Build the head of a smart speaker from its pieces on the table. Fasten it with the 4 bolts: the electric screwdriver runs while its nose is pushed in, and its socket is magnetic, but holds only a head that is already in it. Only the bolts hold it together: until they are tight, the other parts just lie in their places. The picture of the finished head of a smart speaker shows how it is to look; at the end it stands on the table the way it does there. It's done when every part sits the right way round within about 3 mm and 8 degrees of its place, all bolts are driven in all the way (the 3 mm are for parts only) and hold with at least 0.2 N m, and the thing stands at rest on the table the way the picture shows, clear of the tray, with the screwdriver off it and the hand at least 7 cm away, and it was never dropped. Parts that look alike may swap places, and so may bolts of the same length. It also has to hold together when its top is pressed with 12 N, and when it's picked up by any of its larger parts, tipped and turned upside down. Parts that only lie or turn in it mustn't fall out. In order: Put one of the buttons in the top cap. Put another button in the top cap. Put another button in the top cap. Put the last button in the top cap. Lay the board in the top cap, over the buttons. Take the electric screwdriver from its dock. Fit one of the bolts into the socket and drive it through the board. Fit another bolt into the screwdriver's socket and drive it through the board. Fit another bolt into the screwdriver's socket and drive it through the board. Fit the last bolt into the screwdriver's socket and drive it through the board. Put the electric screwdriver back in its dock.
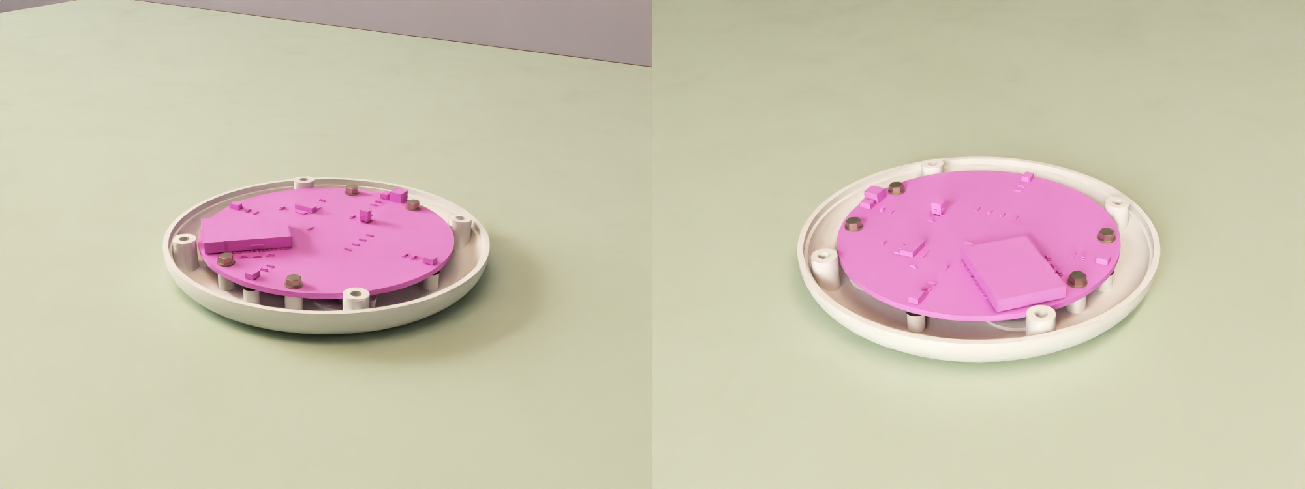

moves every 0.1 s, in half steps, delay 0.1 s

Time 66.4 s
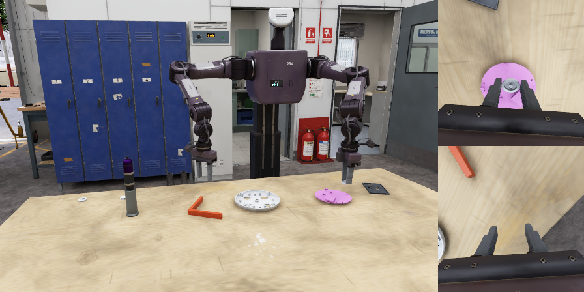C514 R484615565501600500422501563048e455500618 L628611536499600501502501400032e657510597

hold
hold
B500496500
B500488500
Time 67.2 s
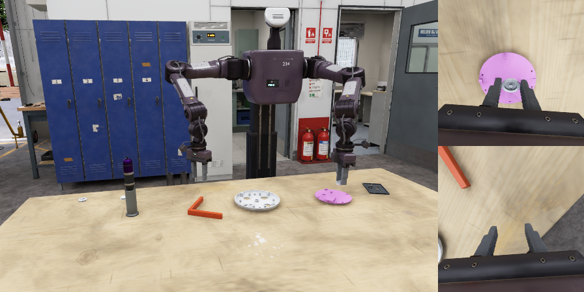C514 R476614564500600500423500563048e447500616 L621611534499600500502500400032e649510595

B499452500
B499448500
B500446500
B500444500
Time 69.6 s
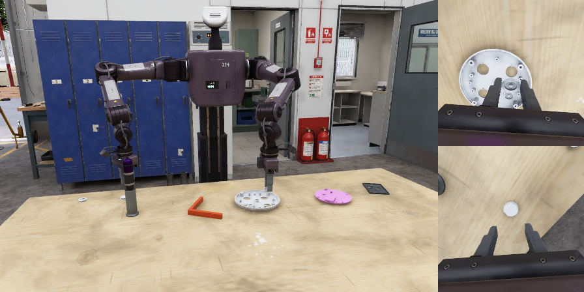C514 R403615550501600500423501563048e374500603 L547610521500600501502501400032e577510582

hold
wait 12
L502502504
L504508508
L504524508
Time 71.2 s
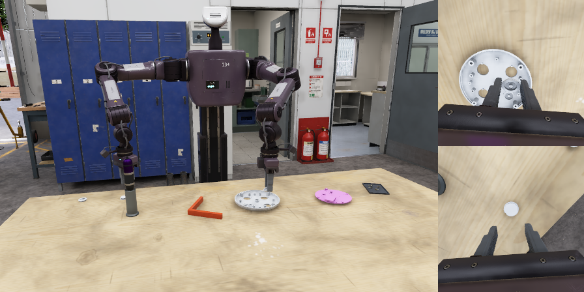C514 R403615550501600500423501563048e375500603 L547611521500600501502501400032e577510582

L503538505
L502540504
L502530504
L503516502
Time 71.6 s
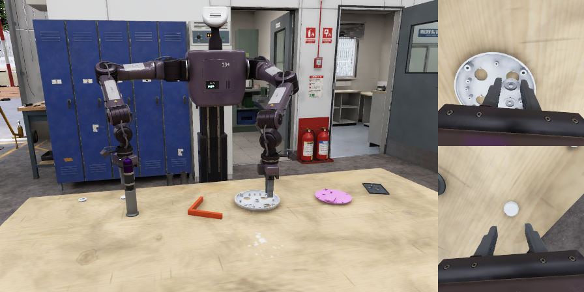C514 R403615550501600500423501563048e375500603 L548618522500600501502501400032e574514582

hold
hold
hold
hold
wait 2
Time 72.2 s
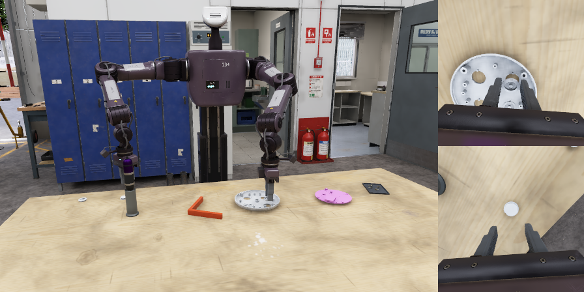C514 R403615550501600500423501563048e375500603 L548620521500600501502501400032e573516582

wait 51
L500500503
L496506502
L494510501
L494512501498500499500
L499512502
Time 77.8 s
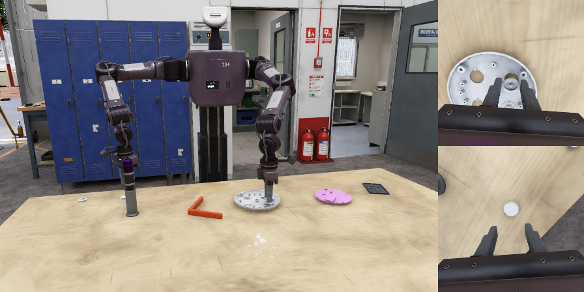C514 R403615550501600500423501563048e375500603 L547622521500600500502500400032e571517582

L503510502
R502500501500496500500 L505506504
R498504499500488500500 L502506504
R495510496500476500503 L500506503
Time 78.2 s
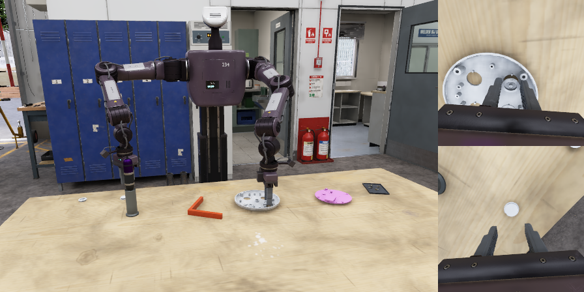C514 R403615550501600500421501561048e375500603 L547624521500600500502500400032e570518582

R491520493500456500500 L500504503
R487526487499442502500 L500502503
R487526487499440502500 L499502504
R490524490500450500495 L499502504
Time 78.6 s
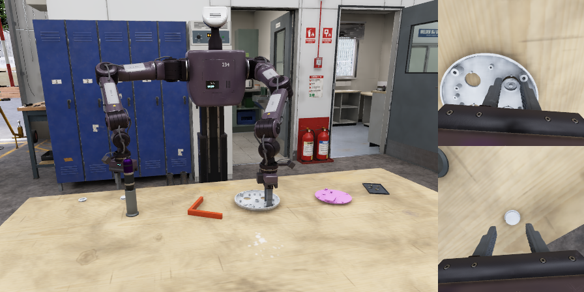C514 R400621547500600500403500525051e377501598 L547626521500600500503500400032e569519582

R492524497500468500500 L499502504
R494522501498484499500 L498502506500500500508
R499516502498494499505
R502512501 L498502506
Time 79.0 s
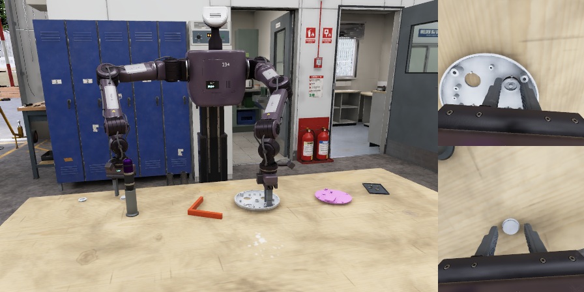C514 R399626546501600500400501509046e378503596 L547626521501600500503500400032e568520582

R503508500 L496502505
R502504501499500502478 L496500505500500503514
hold
R500498503500500500500 L503498502500500500489
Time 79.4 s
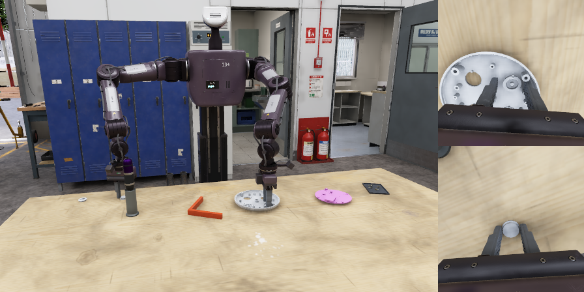C514 R399628546500600500400500509028e379504595 L546626521500600500503500400047e568520582

hold
L502498504
hold
hold
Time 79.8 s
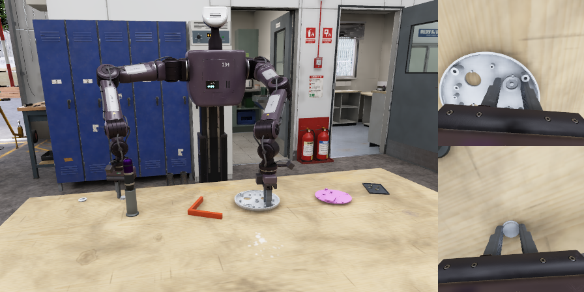C514 R399628546500600500400500509028e379504595 L546626521500600500503500400035e567520582

hold
hold
hold
hold
hold
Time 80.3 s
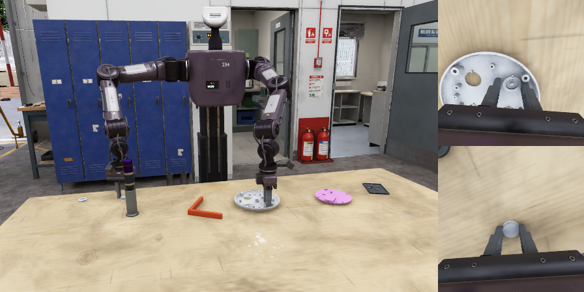C514 R399628546500600500400500509028e379504595 L546626521500600500503500400035e567520582

hold
hold
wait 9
L502496504
L502492504499500502480
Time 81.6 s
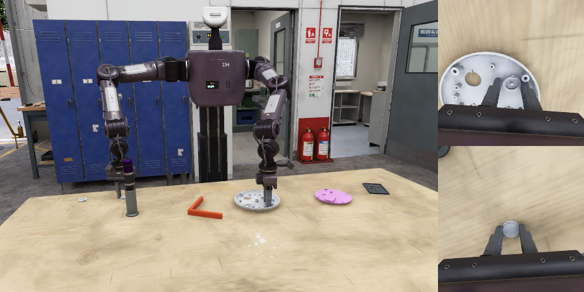C514 R399628546500600500400500509028e379504595 L546626521500600500503500400035e568520582

L502490504
L502490504
hold
L502496504
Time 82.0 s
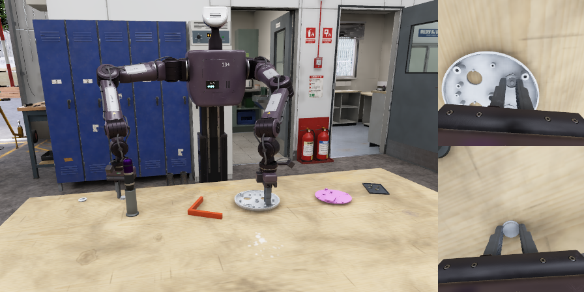C514 R399628546500600500400500509028e379504595 L546625521500600500502500400015e569519582

L502498504500500500485
L502498504
hold
hold
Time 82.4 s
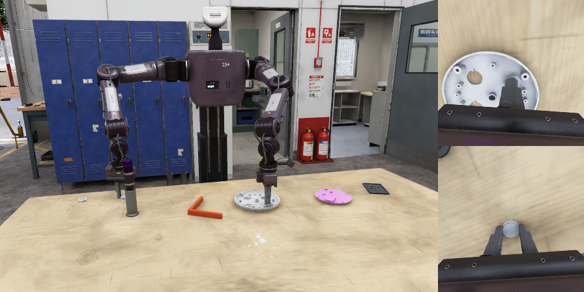C514 R399628546500600500400500509028e379504595 L546625521500600500502500400000e570519582

L503500505
L505502504
L505506504
L502508504
L501508506
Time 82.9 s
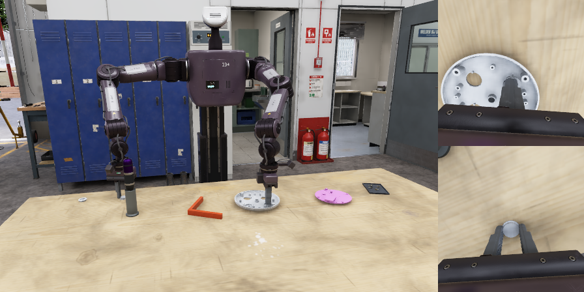C514 R399628546500600500400500509028e379503595 L547626521500600500503500400000e569519582

L501508506
L500504503
hold
hold
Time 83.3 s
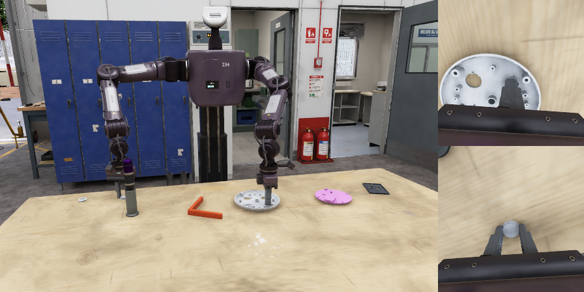C514 R399628546500600500400500509028e379504594 L547627521500600500503500400000e568520582

L500500503
L502490501
L502480501
L502472501500500500520
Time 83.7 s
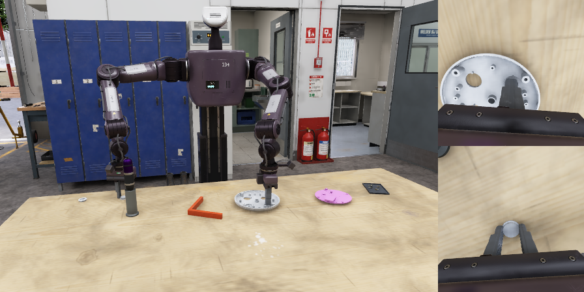C514 R399628546500600500400500509028e379504594 L547626521500600500503500400000e569520582

L501476506
L501480506500500500540
L502486504500500500540
L502492504500500500540
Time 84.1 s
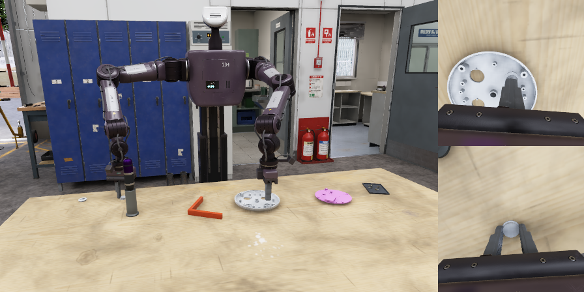C514 R399628546500600500400501509028e379504595 L547621521500600500502500400000e571517582

L502496504500500500535
hold
hold
hold
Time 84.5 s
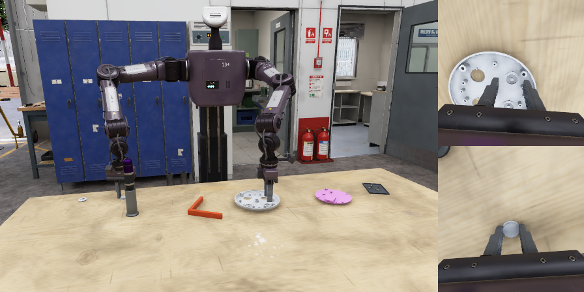C514 R399628546500600500400500509028e379504595 L547621521500600500502500400042e572516582

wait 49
R502494501 L500494503
R502482501 L500482503
R506464502501502498500 L502470504
R519444502502508491500 L503460505
R540434504506520482500 L499450507499504504500
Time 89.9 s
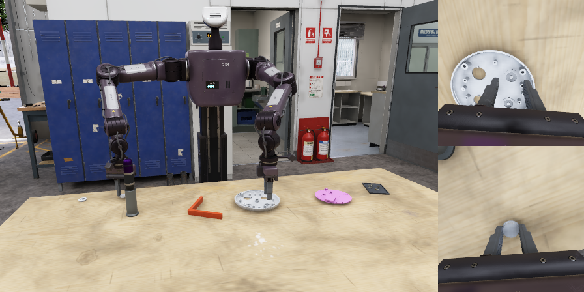C514 R400622546502600500401502510028e377502598 L547616521500600500502500400042e575513582

R572440503512534469500 L489442511500512513500
R598452501516544457500 L476444517500522526500
R608462501523550452500 L461460523501534541500e549484518
R611462501528550451500 L454472530498542552500
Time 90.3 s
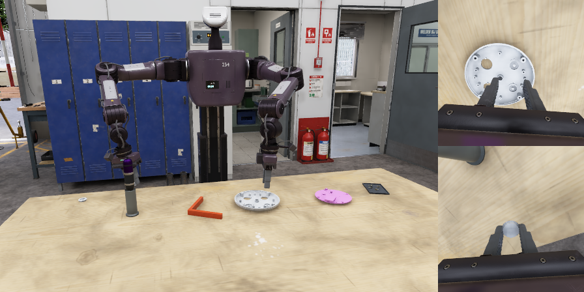C514 R414612546524597505408521533028e376501600 L544606522490600500493500400042e583509584

R613460502533548452500 L450474532492546555500
R610458503537544453500 L450474532487544559504
R607456503541542454500 L450476532481542559500
R606456502546538455500e515516474 L451476530479540560500
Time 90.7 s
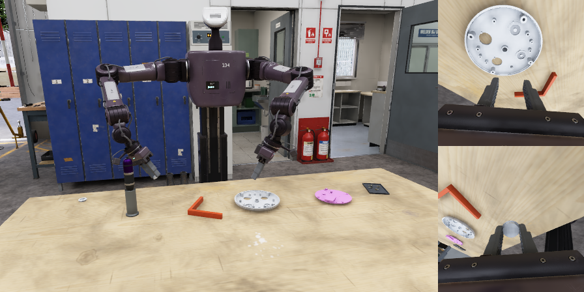C514 R438603546559580511438536570028e377503598 L533600528453588505464486408042e594510590

R607456503549534454500 L452474529476536560500
R606456502553532455500 L454472530471532559500
R606456502556528455500 L454470533469528559500
R604456503557522456500 L455466531466524560500
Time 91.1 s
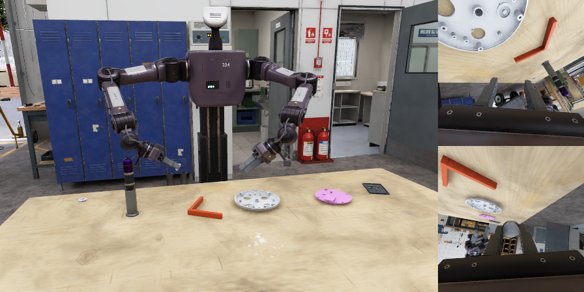C514 R463592546587546517473516595028e380510593 L521594535418557509455446429046e601519597

R602454504559516457500 L457466529463520560500
R596456504557512460500 L458466528461514559500
R588464505546506467500 L458468528460508560500
R572476506530504478500 L452470529464506556500
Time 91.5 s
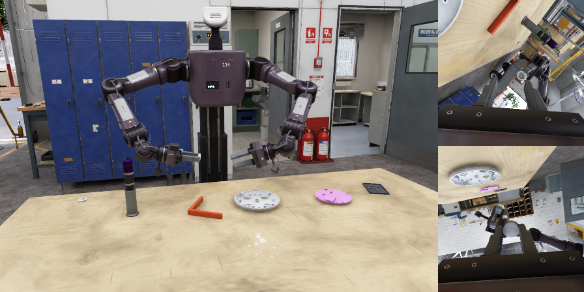C514 R482584546597513519483484597028e385520591 L512587540404524511474417451046e601527601

R548488504514502488500 L442474525471502543500
R526496505 L440478519481500531500
R513498506 L455488513490500515500
R508498506 L474494507
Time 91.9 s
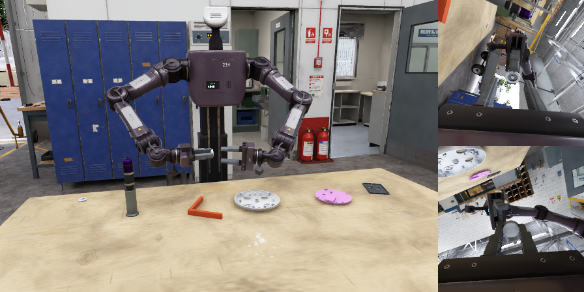C514 R494580546598500519482472594028e389528590 L500582545401493512503404471046e595538604

hold
R503500502
hold
hold
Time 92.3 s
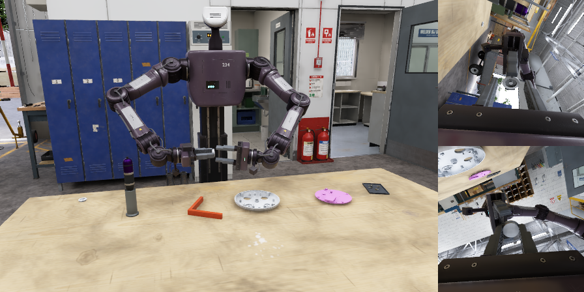C514 R494580547598500519482472594028e389528590 L497581546401491512505404473046e594539604

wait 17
L500498503497500500496
L495498503493500499500
L492498504491500498494
L492496504493500499504
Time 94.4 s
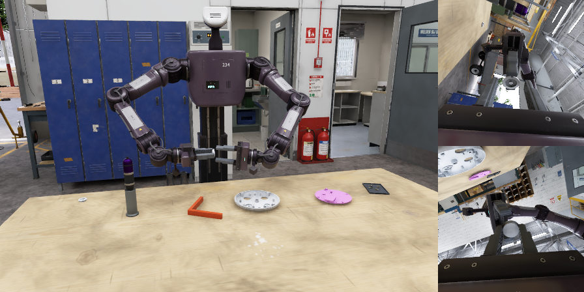C514 R494581547598500519482472594028e389528590 L497581546401492512505403475046e594539603

L495496503496500499500
L495498503
L498498503
hold
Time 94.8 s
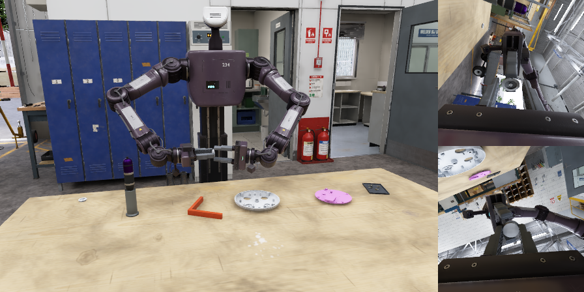C514 R494581547598500519482472594028e389528590 L495581546401493512504402478040e593538603

L500498503
L500498503500498500503
hold
L503498502500500500496
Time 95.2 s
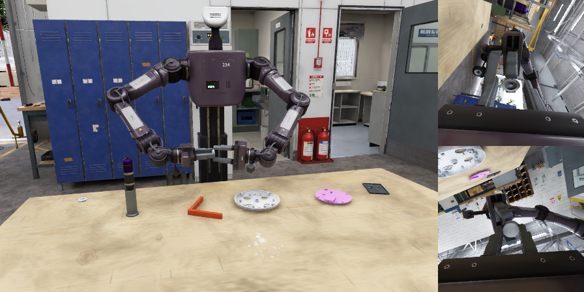C514 R494581547598500519482472594028e389528590 L494581546401493512504402478043e594538603

hold
hold
hold
hold
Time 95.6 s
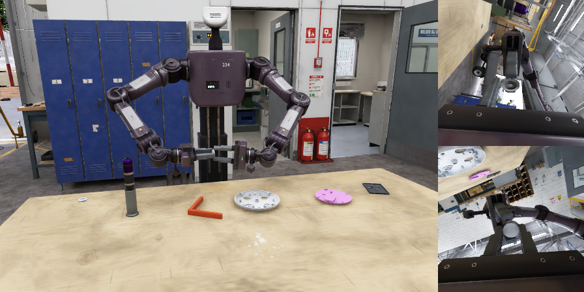C514 R494581547598500519482472594028e389528590 L494581546401493512504403478039e594538603

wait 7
L500500503499500502489
hold
hold
hold
hold
